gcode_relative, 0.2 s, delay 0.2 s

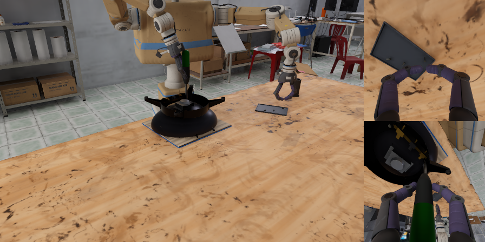R 391 -60 202, 16 35 -92, -91 42 1, 26, tips 0 -22 146, 0 21 146. L 464 425 47, 0 0 -100, 1 100 0, 6, tips 0 11 130, 0 -11 131. Base. Camera 1518 -424 542, -86 26 -43, 30 96 0

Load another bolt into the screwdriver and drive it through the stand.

T1 G91 G1 X-0.1 Y0.1 Z-0.2 A0.0 B0.0 C0.0 S11.6
T2 G91 G1 X0.0 Y0.0 Z0.0 A0.0 B0.0 C0.0 S5.8
